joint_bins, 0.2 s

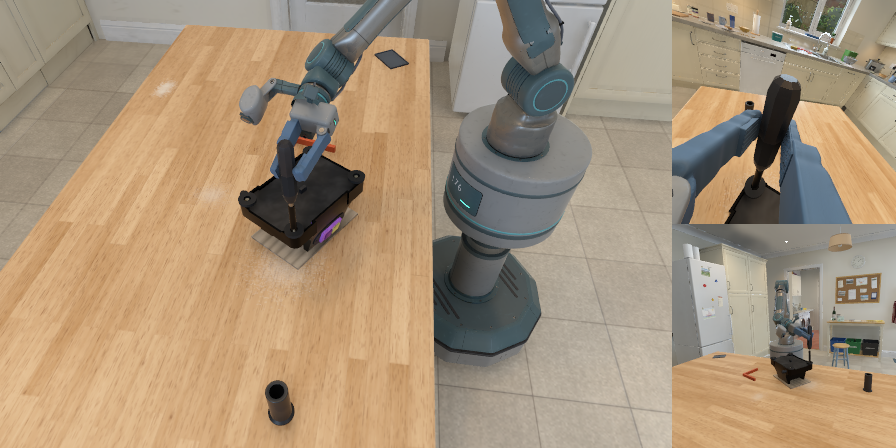R joints 8 25 110 102 50 48, 693 99 296, 66 67 -35, 71 -70 0, 28. Torso joints 106. Base. Camera 839 730 858, -25 -62 -74, -93 37 0

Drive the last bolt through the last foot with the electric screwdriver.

128 129 129 129 128 126 41 128 128 128 128
